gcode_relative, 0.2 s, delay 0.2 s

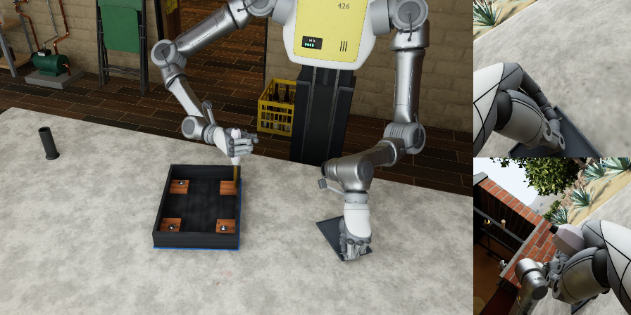R 499 -116 207, -29 96 4, 96 29 5, 0, tips 23 66 114, 22 44 69, 6 43 69, -11 40 64. L 671 180 5, 2 -5 -100, -93 -37 0, 0, tips 19 -45 122, 20 -58 122, 7 -48 73, -11 -45 64. Base. Camera 1455 126 863, -77 -25 -59, -32 95 0

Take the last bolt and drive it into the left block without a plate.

T2 G91 G1 X0.5 Y0.6 Z1.6
T2 M100 (middle) -0.3 -0.1 -1.3
T2 M100 (ring) 0.0 -0.1 -1.1
